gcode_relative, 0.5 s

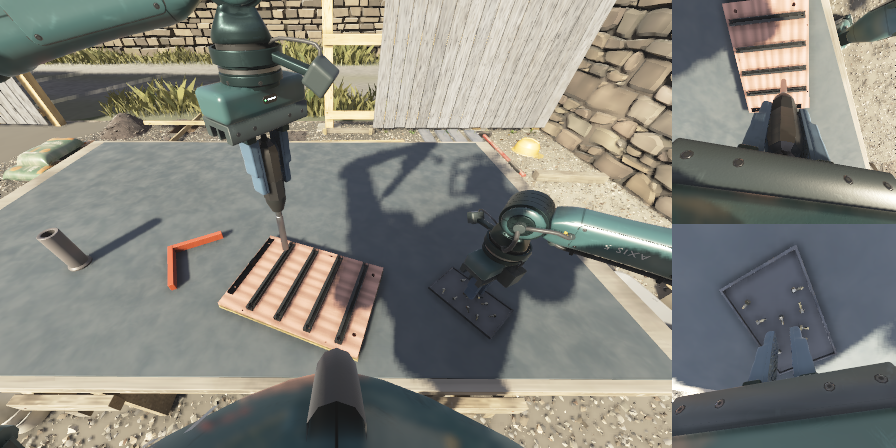R 405 -293 42, 0 0 -100, 42 -91 0, 16. L 411 89 313, -1 0 -100, -78 63 1, 30. Base. Head 0 43. Camera 112 0 504, 73 0 -68, 0 -100 0

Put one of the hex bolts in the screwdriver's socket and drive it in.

T1 G91 G1 X0.4 Y1.0 Z-14.0 A0.0 B0.0 C-1.8 S9.0
T2 G91 G1 X0.0 Y0.0 Z0.0 A0.0 B0.0 C0.0 S0.0
